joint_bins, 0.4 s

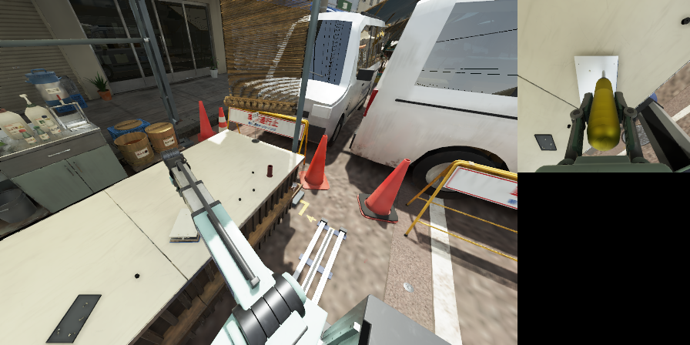R joints 16 98 98 106 -1 -98 34, 682 -186 224, 0 -1 -100, -77 -63 1, 35. Torso joints 630. Base. Head -54 39. Camera 6 101 871, 46 -63 -63, -81 -59 0

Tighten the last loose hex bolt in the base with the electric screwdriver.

128 125 128 128 128 131 128 0 128 128 128 128 128 128
